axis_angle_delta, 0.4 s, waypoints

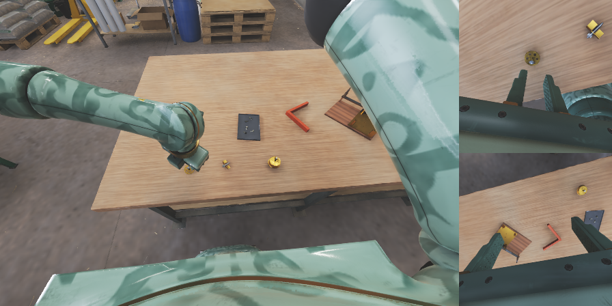R 402 -409 381, 0 0 -100, 0 100 0, 110. L 412 98 99, 19 14 -97, -56 -79 -23, 28. Base. Camera 175 -6 507, 54 -5 -84, -9 -100 0

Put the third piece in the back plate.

left position: 1.8 1.5 -6.1; rotation: 0.27 0.23 -0.94 5.6
